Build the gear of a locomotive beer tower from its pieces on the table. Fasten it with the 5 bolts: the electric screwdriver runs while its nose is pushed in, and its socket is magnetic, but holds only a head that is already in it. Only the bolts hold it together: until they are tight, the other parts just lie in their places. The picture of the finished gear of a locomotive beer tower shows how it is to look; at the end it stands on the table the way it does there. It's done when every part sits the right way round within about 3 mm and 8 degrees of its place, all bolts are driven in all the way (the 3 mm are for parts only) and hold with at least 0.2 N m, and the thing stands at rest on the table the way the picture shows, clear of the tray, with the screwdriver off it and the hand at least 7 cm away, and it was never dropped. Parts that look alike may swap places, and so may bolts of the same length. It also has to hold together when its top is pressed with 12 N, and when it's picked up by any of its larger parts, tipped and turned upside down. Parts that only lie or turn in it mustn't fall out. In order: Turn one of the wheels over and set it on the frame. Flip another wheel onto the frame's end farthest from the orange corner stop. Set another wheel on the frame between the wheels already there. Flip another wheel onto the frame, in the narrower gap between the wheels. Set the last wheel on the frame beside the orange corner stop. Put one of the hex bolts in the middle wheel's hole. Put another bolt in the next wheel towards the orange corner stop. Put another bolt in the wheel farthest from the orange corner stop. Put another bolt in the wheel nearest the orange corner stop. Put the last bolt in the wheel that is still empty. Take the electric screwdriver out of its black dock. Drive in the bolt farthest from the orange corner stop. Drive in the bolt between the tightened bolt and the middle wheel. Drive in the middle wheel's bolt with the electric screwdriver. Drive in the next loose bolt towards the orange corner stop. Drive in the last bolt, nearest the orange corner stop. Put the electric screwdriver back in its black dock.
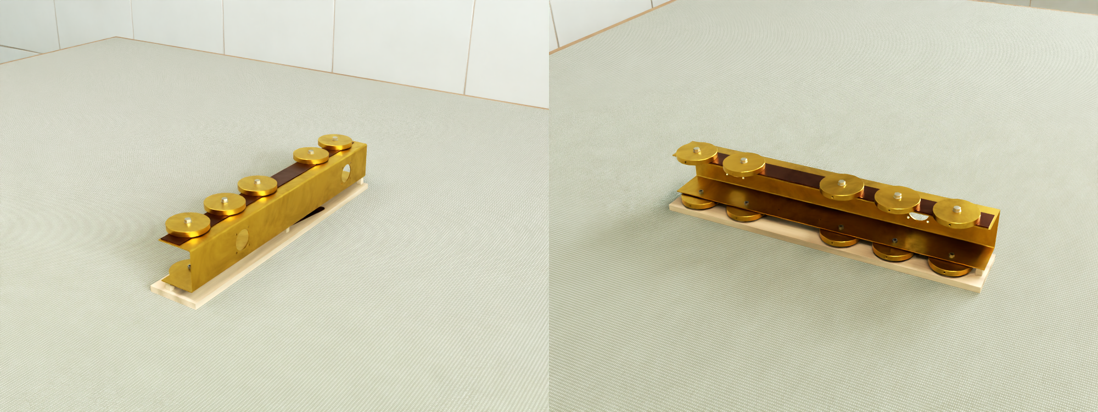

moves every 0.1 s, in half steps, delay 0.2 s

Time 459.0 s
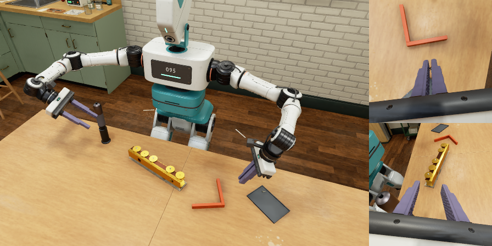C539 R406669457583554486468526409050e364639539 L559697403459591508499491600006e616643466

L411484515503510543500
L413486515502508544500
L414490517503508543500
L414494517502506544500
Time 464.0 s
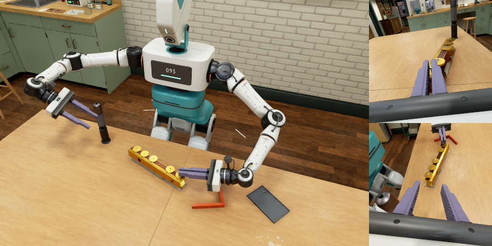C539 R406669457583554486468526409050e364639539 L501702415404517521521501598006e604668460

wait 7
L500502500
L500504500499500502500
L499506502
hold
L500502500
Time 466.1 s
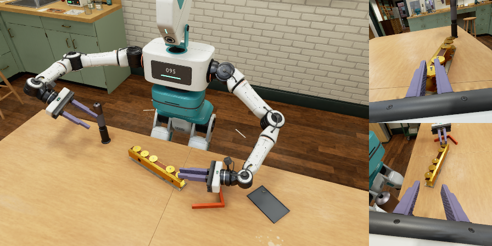C539 R406669457583554486468526409050e364639539 L501703415404517521521501598018e603669461

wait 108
L502498501
L504482501501500498500
L512462501502500494496
L535450494505498482500
L559450491510496471500
L577458489512494464500
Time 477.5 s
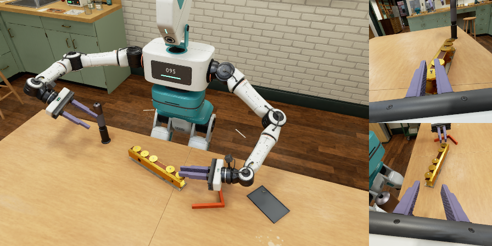C539 R406669457583554486468526409050e364639539 L503698415404520521521499598015e608663461

L586470490513492458500
L589482489513490456500e525442517
L586492490511490454500
L587498488510488456500
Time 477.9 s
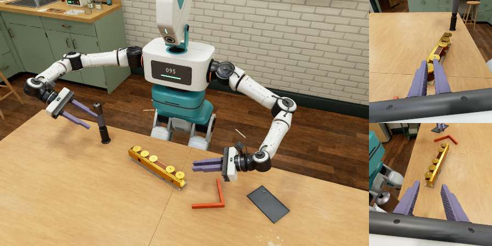C539 R406669457583554486468526409050e364639539 L520689412413546518513486598014e615649465

L588502486510486456500
L588504486508484455500
L589506489505482456500
L589512492505482456500
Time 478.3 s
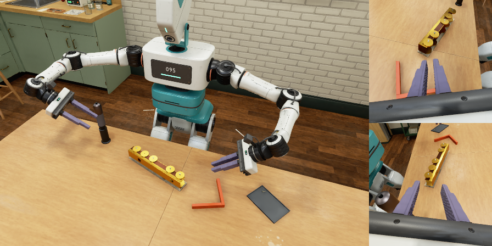C539 R406669457583554486468526409050e364639539 L540689410431571514496476597014e618643468

L589518492504480457500
L586522490502480458500
L584526489502480458500
L584534489500478460500
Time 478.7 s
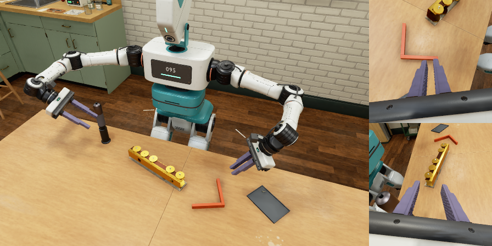C539 R406669457583554486468526409050e364639539 L560692408456589508474478594014e619640470

L583542490498478460500
L578554492495480463500
L569562493495482468500
L552564494495486475500
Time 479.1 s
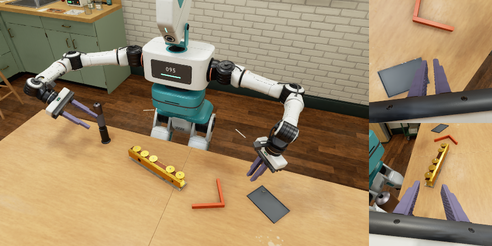C539 R406669457583554486468526409050e364639539 L578700405484599503453490588014e620640471

L535562497497492483500
L518550498498496492500
L508536498498498496500
L503520499
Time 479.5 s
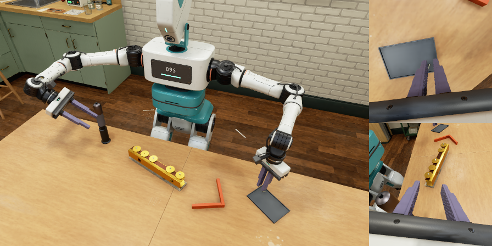C539 R406669457583554486468526409050e364639539 L588714404500600499445501584014e620641472

L500506500500500500500
hold
hold
hold
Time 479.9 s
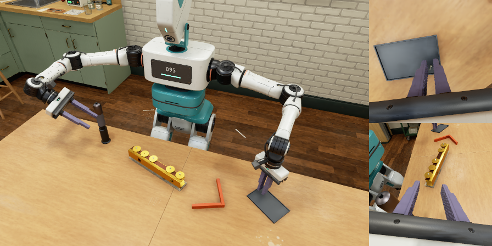C539 R406669457583554486468526409050e364639539 L589718404501600499444502583014e620642472

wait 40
L500504500
L502510501
L502512501
L501510503
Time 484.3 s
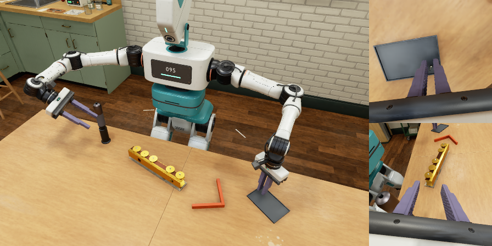C539 R406669457583554486468526409050e364639539 L589719404501600499444502583014e620642472

L499508502
L500506500
L500504500
L500504500
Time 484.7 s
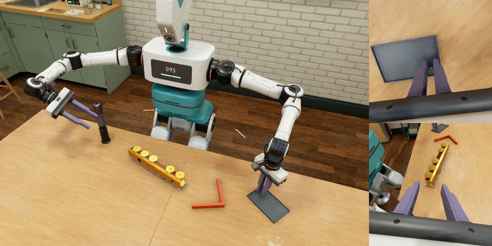C539 R406669457583554486468526409050e364639539 L589720404501600499444502583014e620642472

L500504500
hold
hold
L500500500500500500486
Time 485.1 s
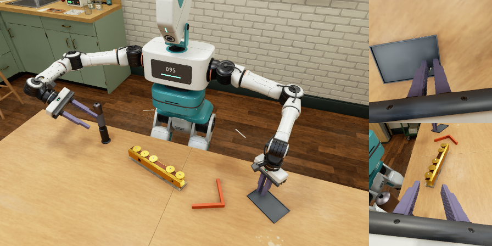C539 R406669457583554486468526409050e364639539 L589721404501600499444502583014e620642472

hold
hold
hold
hold
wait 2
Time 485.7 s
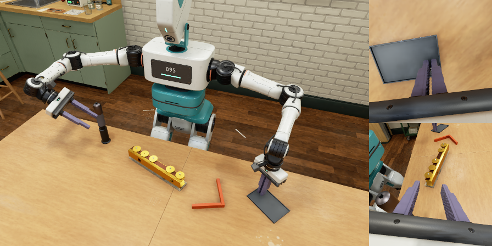C539 R406669457583554486468526409050e364639539 L589721404501600499444502583006e620642472

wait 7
L500498500
L500492500
L501488496
L503488488
L504496483
L503506485
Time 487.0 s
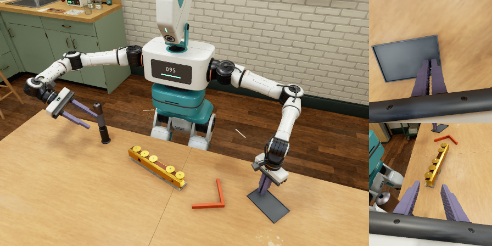C539 R406669457583554486468526409050e364639539 L589719403501600499444502583006e620642471

L502510489
L501510496
L500508500500500500514
L500504500500500500507
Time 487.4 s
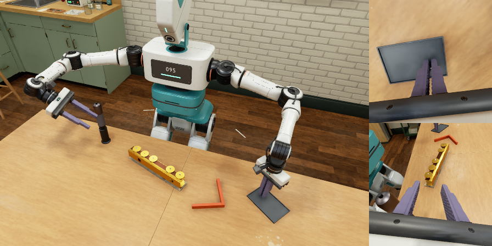C539 R406669457583554486468526409050e364639539 L590721401501600499444502583006e619644470

hold
hold
hold
hold
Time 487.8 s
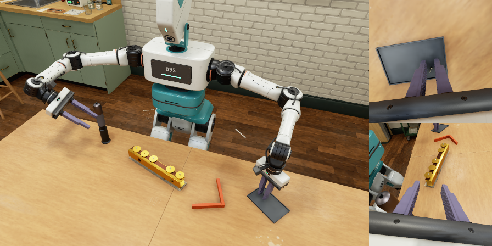C539 R406669457583554486468526409050e364639539 L590721401501600499444502583013e619644470

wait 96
L500496500500502500507
L502484501500504500500
L502474501500508500500
L500476500500516500500
L500484500500522500500
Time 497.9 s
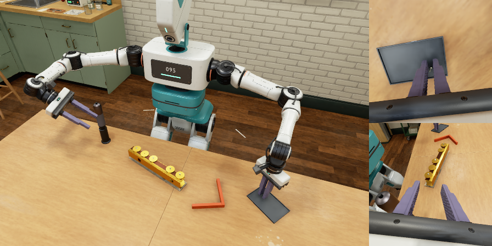C539 R406669457583554486468526409050e364639539 L590719401501600499446502584019e619643470

L499492502500522500500
L499500502500518500500
L500508500500512500500
L501514498500508500500
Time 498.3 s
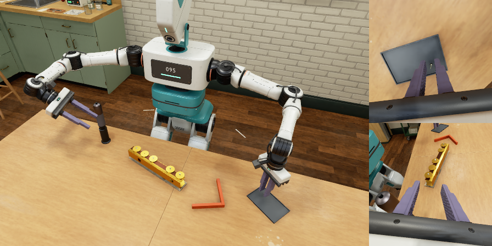C539 R406669457583554486468526409050e364639539 L590716401501600498460502592020e619643470

hold
hold
hold
hold
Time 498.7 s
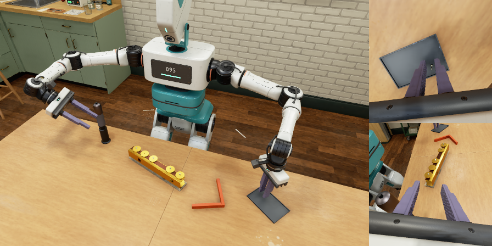C539 R406669457583554486468526409050e364639539 L590718401501600498465502593020e619643470

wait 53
L500502500500504500500
L500504500500510500500
L499504502500516500500
L498504503501518498500
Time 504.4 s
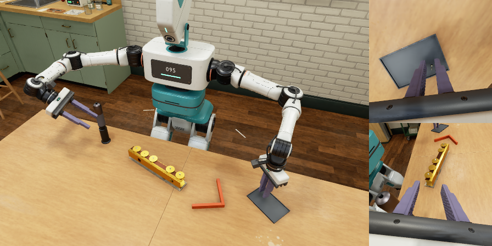C539 R406669457583554486468526409050e364639539 L590718401501600498468502595020e619643470

L498506503501518498500
L498506503500518500500
L498504503500516500500
L499506502
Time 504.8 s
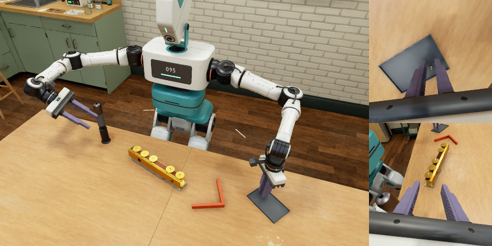C539 R406669457583554486468526409050e364639539 L589719401501600498481502598020e619643470

L500508500
L500506500
L500506500
L498506499
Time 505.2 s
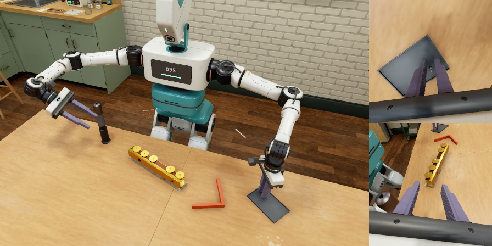C539 R406669457583554486468526409050e364639539 L589720402501600499485502599020e619643470

L499504497
hold
hold
L500502500500500500480
hold
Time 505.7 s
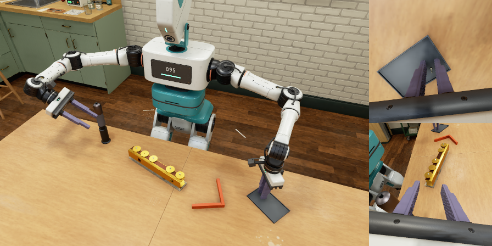C539 R406669457583554486468526409050e364639539 L589721401501600499485502599020e619644470

hold
hold
hold
hold
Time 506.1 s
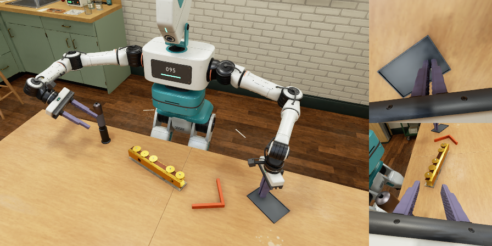C539 R406669457583554486468526409050e364639539 L589721401501600498485502599006e619644470

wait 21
L500496500
L498482499496504502500
L493464496490508508500
L482450495487510516500
L470446495486514522500
L462450492487516527500
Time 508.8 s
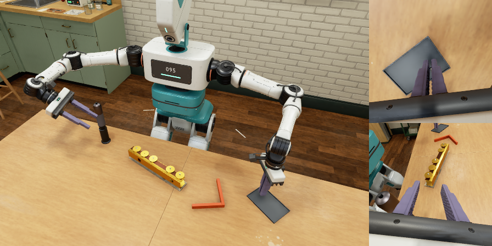C539 R406669457583554486468526409050e364639539 L587714401495600493490507599006e621641474

L455458492488516528500
L452464492487514530500
L450468493487514530500
L447470493489514531500
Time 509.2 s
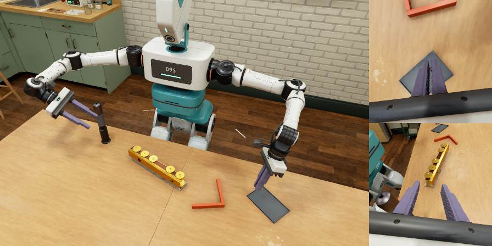C539 R406669457583554486468526409050e364639539 L578705399473595485499516599006e624638479

L444474494489514531500
L443478496487512530500
L442480497487512530500
L437480497486510532500
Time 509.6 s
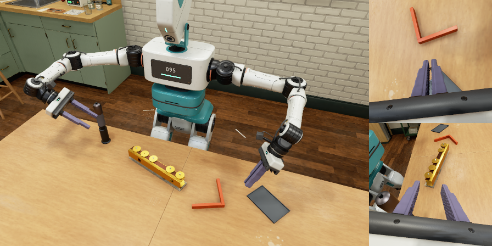C539 R406669457583554486468526409050e364639539 L565699398451585480504525597006e625637481

L433480496486508532500
L428480500486506529500
L422480506487504530500
L418482511487502530500
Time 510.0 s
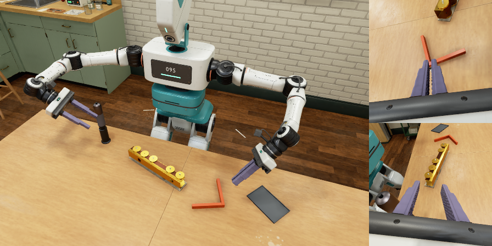C539 R406669457583554486468526409050e364639539 L551694398431569476504536593006e625637482

L416482511490502529500
L411484515492500526500
L409488519495496526500
L408490523498494525500
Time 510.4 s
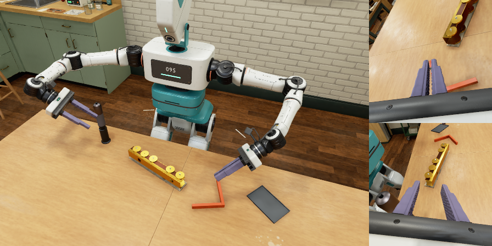C539 R406669457583554486468526409050e364639539 L532690401418551472496543590006e625638481

L406492526500496522500
L401494533502496518500
L402494538505494518500e482518469
L406496543507494514500
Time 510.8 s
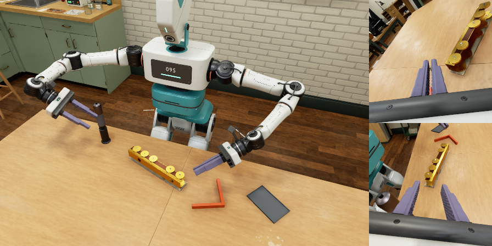C539 R406669457583554486468526409050e364639539 L511688407412536469485542590006e623643476

L410498546508494513500
L412502552511496512500
L415502556513496513500
L417504560514496514500
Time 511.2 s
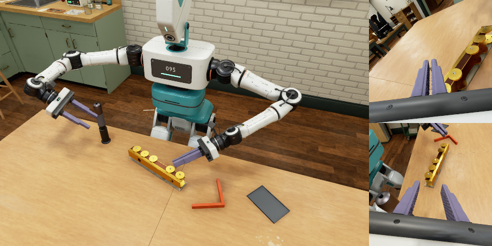C539 R406669457583554486468526409050e364638539 L491688417410529467477533592006e617646467

L420510562516498513500
L426516564517498514500
L431518564519498515500
L439518560519498515500
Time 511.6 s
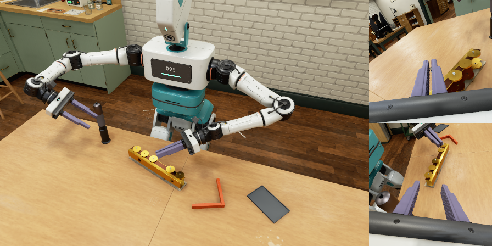C539 R406669457583554486468526409050e364638539 L473691431408524468472519594006e607652457

L447522554517500514500
L461524541515500510500
L474526528511500505500
L487524516506500502500
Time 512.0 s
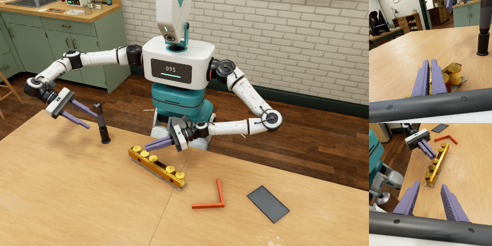C539 R406669457583554486468526409050e364638539 L461695443406519470470504595006e597665454

L496518507
L497514501
L500510500
L500504500
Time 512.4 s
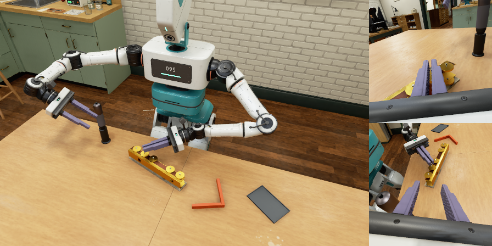C539 R406669457583554486468526409050e364638539 L459700445406519470470501595006e595669455

hold
hold
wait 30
L501502498501500503500
L501504498499500504500
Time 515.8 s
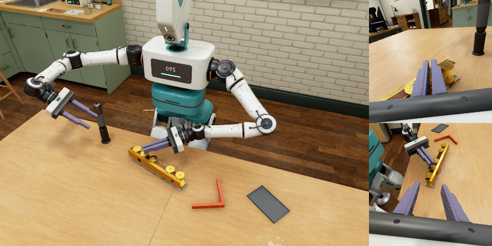C539 R406669457583554486468526409050e364638539 L459700445406519470470501595006e595669455

hold
L500502500
L500504500
hold
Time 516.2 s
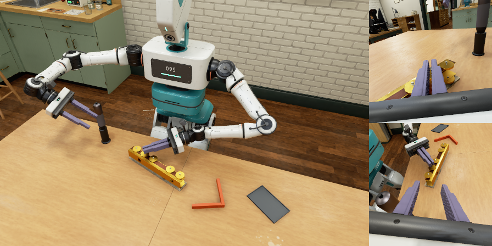C539 R406669457583554486468526409050e364638539 L460701445406517471470500595006e596671457

L500502500
hold
hold
hold
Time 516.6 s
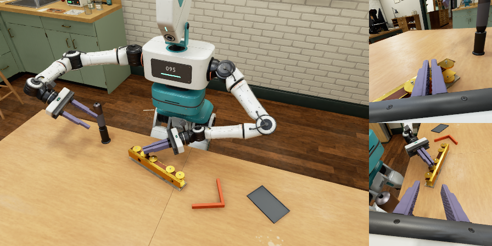C539 R406669457583554486468526409050e364638539 L460702445406517470470501595006e596672457

hold
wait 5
L502502501
L502504501498502499500
L502504501
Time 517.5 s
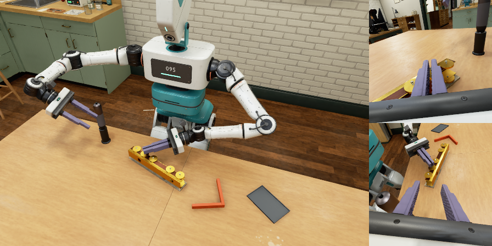C539 R406669457583554486468526409050e364638539 L460702445406517470470501595006e596672457

L500504500
L500504500
hold
L500502500
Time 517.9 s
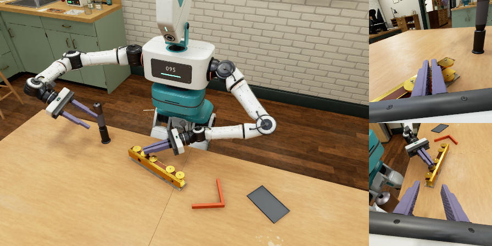C539 R406669457583554486468526409050e364638539 L460702445406517471471501596006e596672457

hold
L500502500
L500502500500500500515
L500502500500500500512
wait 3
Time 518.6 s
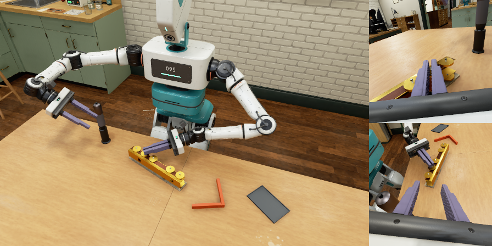C539 R406669457583554486468526409050e364638539 L460703445406517471471501596006e596672458

hold
hold
hold
hold
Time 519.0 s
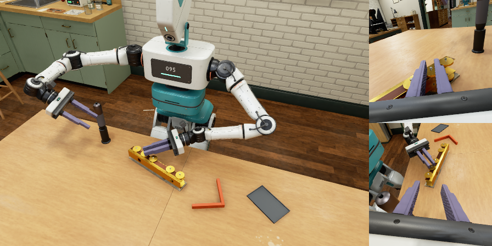C539 R406669457583554486468526409050e364638539 L460703445406517471471501596018e596672458

hold
hold
hold
hold
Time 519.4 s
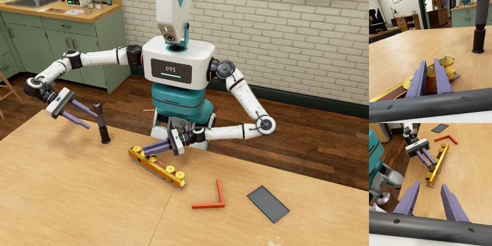C539 R406669457583554486468526409050e364638539 L460703445406517471471501596018e596672458

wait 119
R499500502503502499524 L500496500
R496498502510508499500 L503480499497502501500
R491496506522512500500 L509462497493504500527
R486494510536520500500 L527448489486512496500
R482494512545526501500 L545444482481518490500
R480494516547528502500 L562450479478522486500
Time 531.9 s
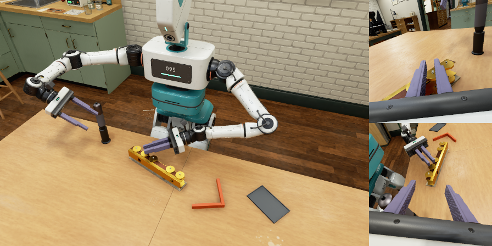C539 R404669458582555487462537415074e364637539 L461697444405516473474505596018e600666457

R483492515547530502500 L569462479479524484500
R484494513544528503500 L568476478487522487500
R485494512539524502500 L565486478493518493500e543492550
R485494512537524503500 L569490479496518495500
